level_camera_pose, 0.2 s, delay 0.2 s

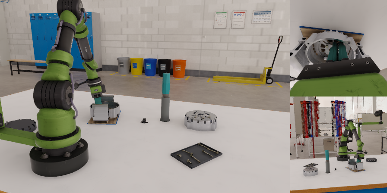R -221 346 1042, 14 99 5, -31 0 95, 8. Camera 383, 0 26 97, 100 -1 0
R445586510514599505469500595008

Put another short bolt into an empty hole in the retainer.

R445587510514599505469500595000
